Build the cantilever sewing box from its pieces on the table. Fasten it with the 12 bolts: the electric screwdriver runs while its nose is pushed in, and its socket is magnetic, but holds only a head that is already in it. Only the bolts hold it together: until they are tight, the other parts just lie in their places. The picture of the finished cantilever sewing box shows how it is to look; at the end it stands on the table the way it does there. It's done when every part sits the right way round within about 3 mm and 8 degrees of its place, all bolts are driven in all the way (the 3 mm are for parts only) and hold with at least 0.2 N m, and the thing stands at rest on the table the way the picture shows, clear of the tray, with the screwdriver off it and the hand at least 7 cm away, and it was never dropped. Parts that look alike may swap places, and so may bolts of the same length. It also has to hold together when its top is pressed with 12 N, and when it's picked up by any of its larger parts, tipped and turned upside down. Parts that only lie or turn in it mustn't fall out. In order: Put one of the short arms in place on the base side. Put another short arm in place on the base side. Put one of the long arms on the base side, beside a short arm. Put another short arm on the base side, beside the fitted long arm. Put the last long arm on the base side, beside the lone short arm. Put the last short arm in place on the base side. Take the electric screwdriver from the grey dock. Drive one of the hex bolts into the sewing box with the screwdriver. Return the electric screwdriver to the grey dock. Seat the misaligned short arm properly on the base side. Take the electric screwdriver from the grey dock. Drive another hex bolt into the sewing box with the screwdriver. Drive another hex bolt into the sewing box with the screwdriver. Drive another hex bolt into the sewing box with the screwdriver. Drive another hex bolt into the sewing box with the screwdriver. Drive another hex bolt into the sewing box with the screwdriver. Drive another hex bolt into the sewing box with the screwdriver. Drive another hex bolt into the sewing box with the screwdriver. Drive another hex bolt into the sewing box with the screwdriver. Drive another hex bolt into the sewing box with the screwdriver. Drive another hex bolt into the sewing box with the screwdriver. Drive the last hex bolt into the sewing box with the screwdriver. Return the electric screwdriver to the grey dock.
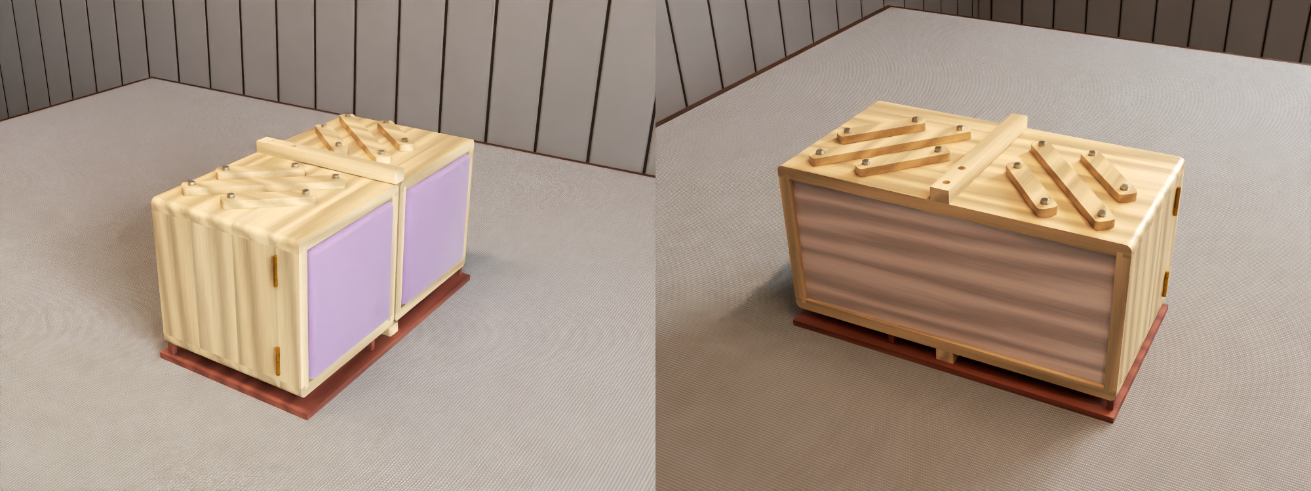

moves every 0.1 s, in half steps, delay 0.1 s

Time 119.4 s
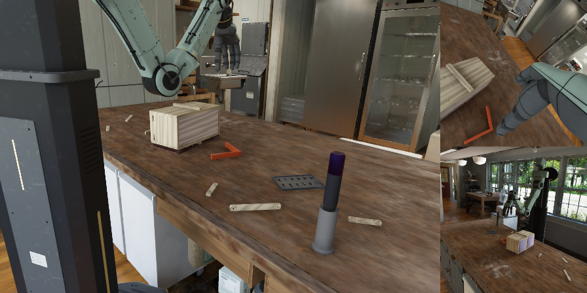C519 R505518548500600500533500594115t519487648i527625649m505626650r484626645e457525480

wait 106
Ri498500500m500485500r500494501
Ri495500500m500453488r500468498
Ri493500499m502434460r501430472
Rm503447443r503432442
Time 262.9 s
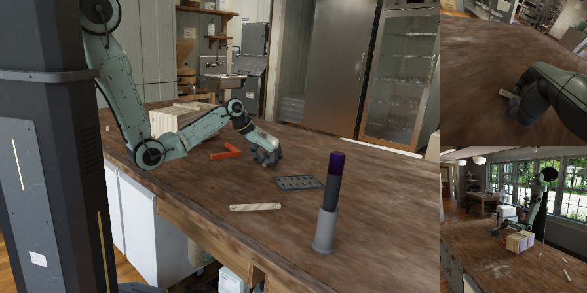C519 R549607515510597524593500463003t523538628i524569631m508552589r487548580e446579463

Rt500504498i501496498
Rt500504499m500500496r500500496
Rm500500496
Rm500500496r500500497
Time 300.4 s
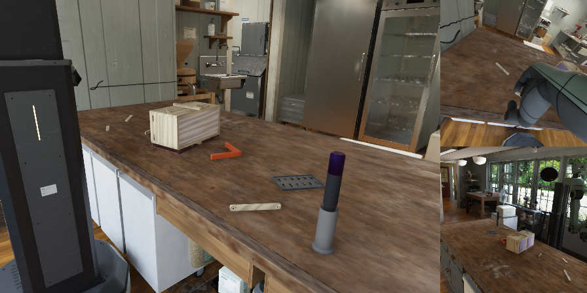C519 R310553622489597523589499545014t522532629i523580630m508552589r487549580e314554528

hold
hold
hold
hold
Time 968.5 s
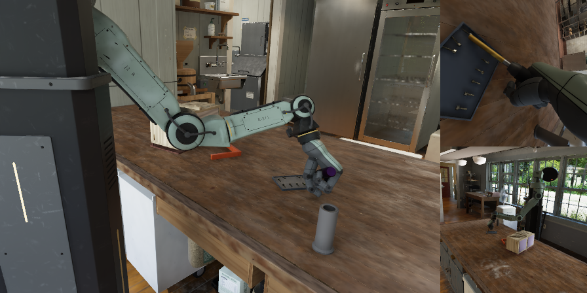C519 R572603440469588463595528485000t545575624i527548579m507548579r487544572e479553439

R500502504
R498502503
R498504503
R499500502
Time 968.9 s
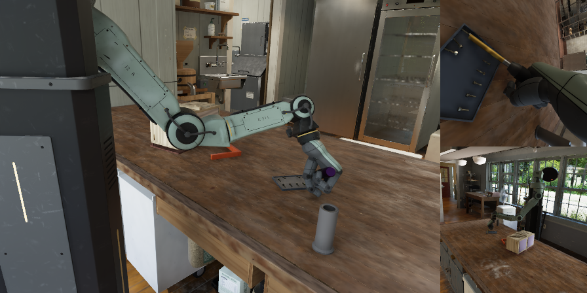C519 R571603441469588464595528485000t545575624i527548579m507548579r487544572e479553439

R498496496499498502500
R496494495499502506500
R495492497500506512500
R493492500502506515500
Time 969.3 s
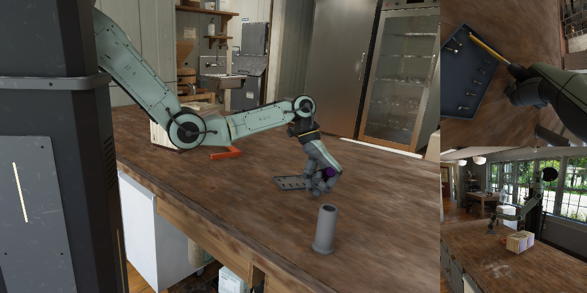C519 R571603440465587464594531484000t545575624i527548579m507548579r487544572e479552439

R492494505503508514500i501508491
R494498506504506509500
hold
R499500502
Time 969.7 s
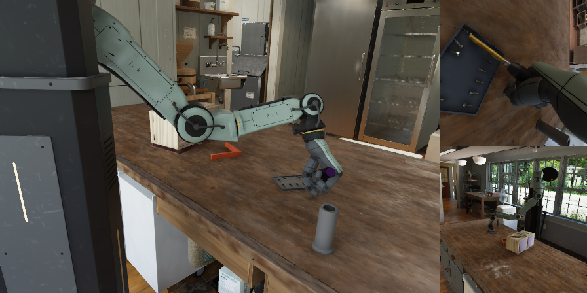C519 R569602441456584467590540480000t545576624i527549579m507548579r487544572e484548440

R498502503
R500502504
R500502504m499507491
R499500502t499503498
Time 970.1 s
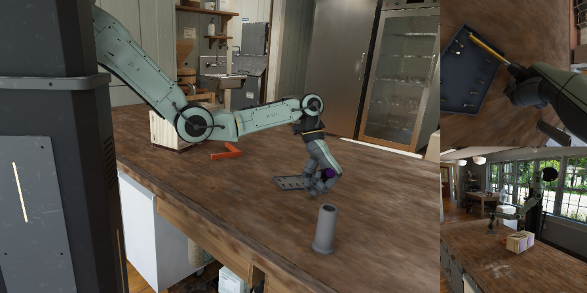C519 R569603441456584468590539480000t545576624i527549579m507548579r487544572e484548440

R498498496499500502500
R497496493501502506500t498503497m500507491
R496494495503506511500t498504497
R496494500503506514500t498503498
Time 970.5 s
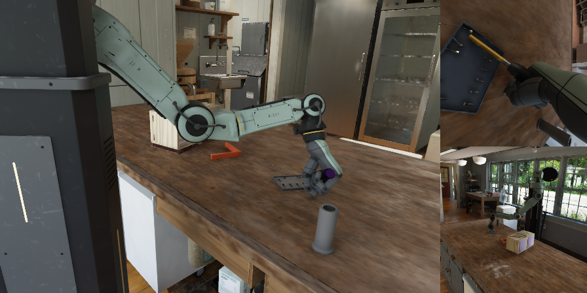C519 R568602441453583469588542479000t544576623i527549579m507548579r487544572e485548439

R495496504503506514500t499502499
R496498507504506509500
R499498506
R500498504
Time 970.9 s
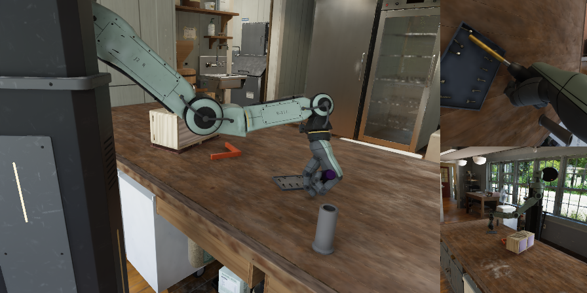C519 R567602442444578473583551476000t544576623i527549579m507548579r487544572e490543440

R499502502
R499502502m501507491
R499502502500500500500
R500502500i501507490
R499498494t499503499
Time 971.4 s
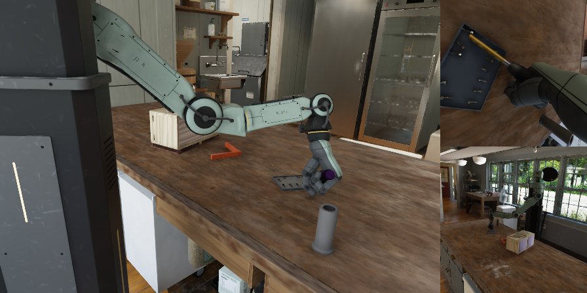C519 R567602442444579473583551476000t544576623i527549579m507548579r487544572e490542440

R497496493501502506500
R495494497504506512500t498504498m500507491
R494494501505508515500
R497494505503508514500t499503498
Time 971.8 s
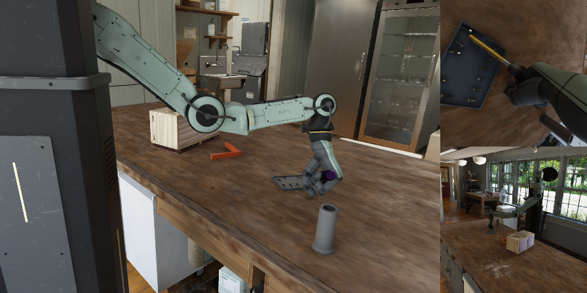C519 R566602441440576475580555475000t544576623i527548579m507548579r487544572e492540439

R497494505504506509500t499502498
R497496505502502504500
R499500506t499502499
R500502504
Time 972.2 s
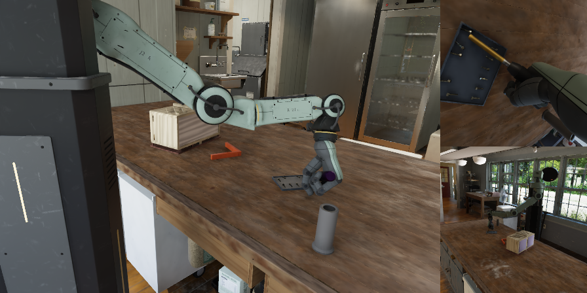C519 R565601443433571479574562473000t544576623i527548579m507548579r487544572e497535440

R501502503
R499502502
R499500502t499503498
R499498502
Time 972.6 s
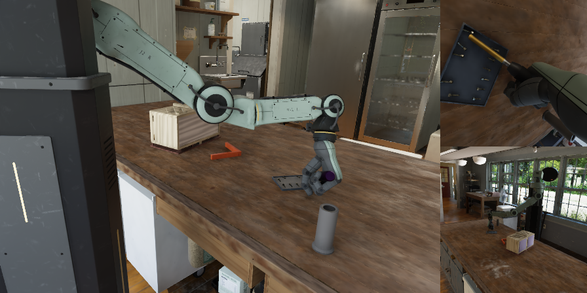C519 R565601443433572479574561473000t544575624i527548579m507548579r487544572e497535440

R500496500t499504497
R500492496
R500490493t499503498
R500492493t499502499
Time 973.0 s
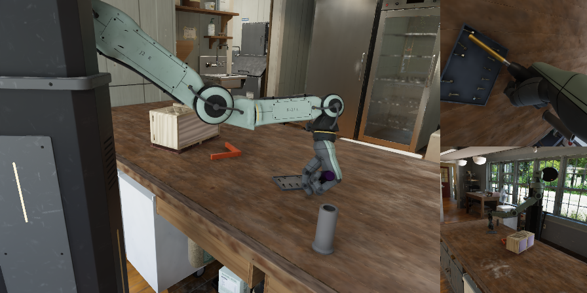C519 R564601443433571479574562473000t544576623i527548579m507548579r487544572e497535440

R500492493
R500490493
R500490493m499507491
R498490492
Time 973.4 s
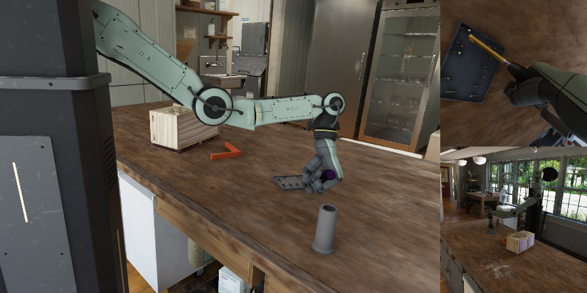C519 R564599441433572479574561473000t544576623i527548579m507548579r487544572e496536439

R500494493
Rm500507491
R500498500
hold
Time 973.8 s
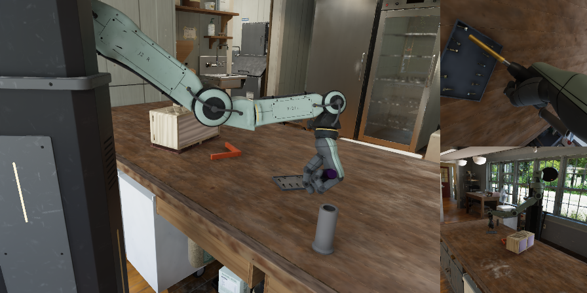C519 R564598440433571479574562473000t544576623i527548579m507548579r487544572e496536438

hold
hold
hold
Ri501508491
hold
hold
Rm501507491
hold
hold
hold
Rr498508493
Rm500507491
hold
hold
Rr499509494
hold
hold
hold
Rr500509494
hold
hold
hold
hold
Ri502507490
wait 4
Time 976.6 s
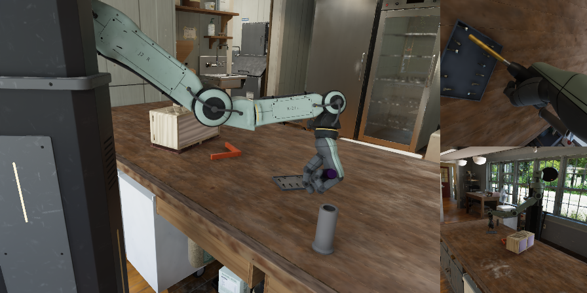C519 R564598440433571479574562473000t544576623i527548579m507548579r487544572e496536438

hold
Ri501508490m499507491
hold
Rr498508493
hold
R502500501m500507491
R502510508i501508491
R500518514
R500512512
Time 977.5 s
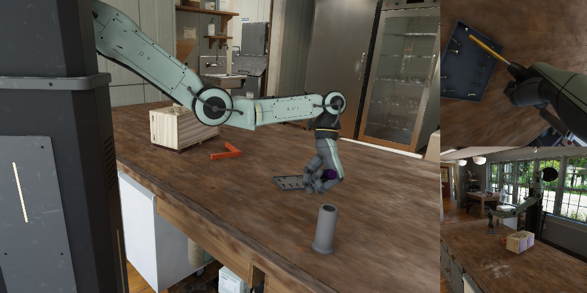C519 R564599441433571479574562473000t544576623i527548579m507548578r486544572e497536439

R501502506
R501498503r500509494
R500500504
R500502504m501507491
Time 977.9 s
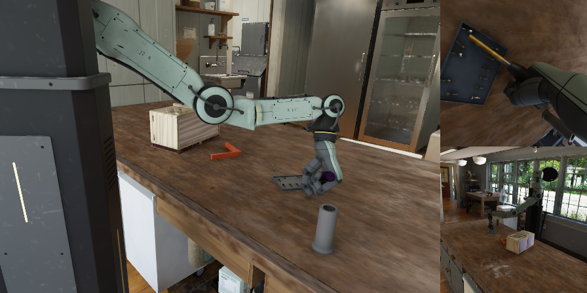C519 R564601442433571479574562473000t544576623i527548579m507548579r487544572e497535440

R501502503
R499504502
Rt499503498
R499500502t499504498
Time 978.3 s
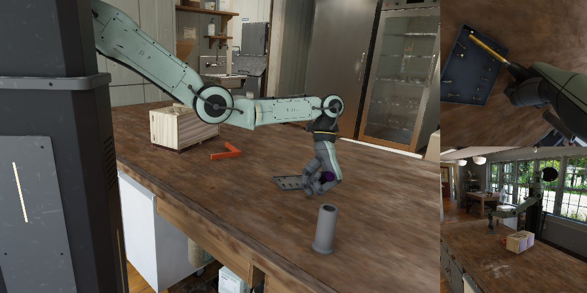C519 R565602443433572479574561473000t544575623i527549579m507548579r487544572e497535440

R499498502m500507491
R500496500t499504497
R500494496t499505497
R500492493
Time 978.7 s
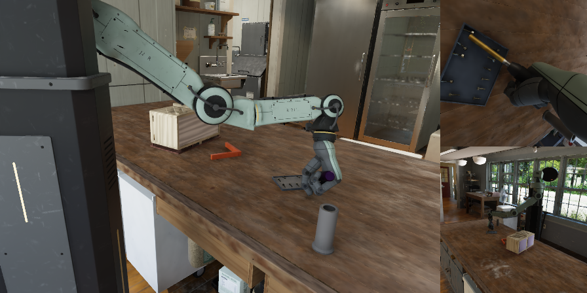C519 R564601443433572479574561473000t544576623i527549579m507548579r487544572e497535440

R501490491t499502499
R501490491i500507490r499509494
R500488493
R500490493
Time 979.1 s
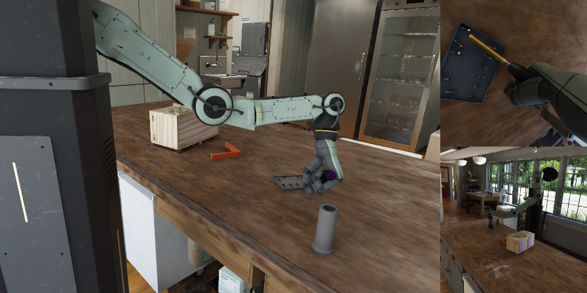C519 R564600441433571479574562473000t544576623i527549579m507548579r487544572e497536439

R498492492
hold
Ri501507490
hold
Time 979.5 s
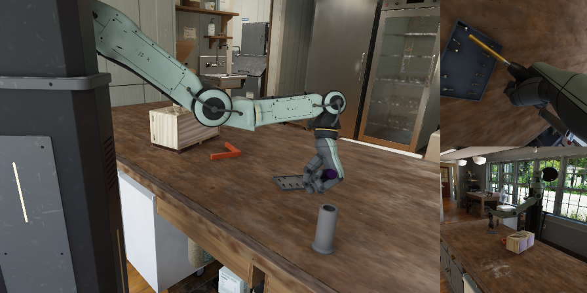C519 R564598440433571479574562473000t544576623i527549579m507548579r487544572e496536438

hold
Rm499507491
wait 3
Rm500507491
hold
Ri502507490
hold
Rr498508493
Rm501507491
hold
hold
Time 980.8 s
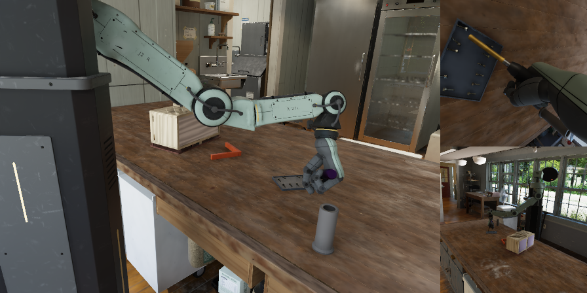C519 R564598440433571479574562473000t544576623i527548579m507548578r486544572e496536438

Rr499509494
Ri501508490
Rm500507491
hold
hold
Rr500509494
hold
hold
hold
hold
Ri500508491
hold
hold
hold
hold
Ri501507490r499508494
hold
hold
Rm499507491
hold
hold
hold
Ri502507490m500507491
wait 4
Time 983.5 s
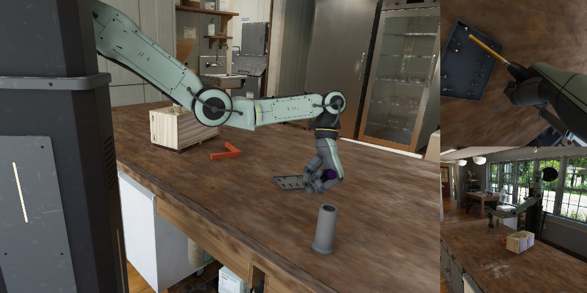C519 R564598440433571479574562473000t544576623i527548579m507548579r487544572e496536438

Rr499508493
Rm501507491
Ri501508490
hold
hold
Rr499509494
Rm500507491
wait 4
Ri500508491
hold
hold
hold
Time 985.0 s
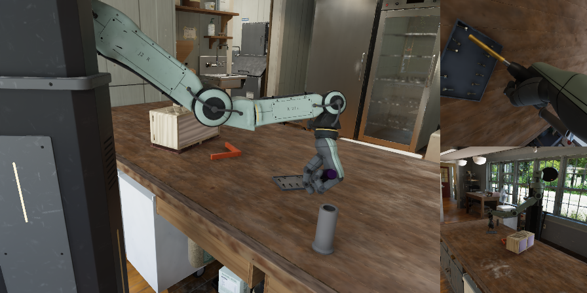C519 R564598440433571479574562473000t544576623i527548579m507548579r487544572e496536438

Rm500507491
Ri501507490
hold
hold
hold
hold
hold
Ri502507490
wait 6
Ri501508491
hold
hold
hold
R506482499498494496500
R512464496496488495500r499509494
R520464491493480493500
R525474490489472491500
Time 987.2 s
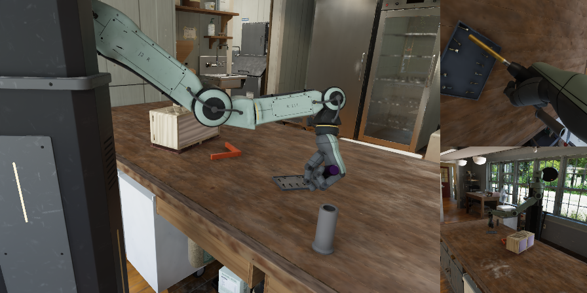C519 R566595439435572475576560476000t544576623i527549579m507548579r487544572e496536439

R526478493487468490500
R525478494487468490500i500508490m499507491
R524476496487468490500
R523476498486470492500
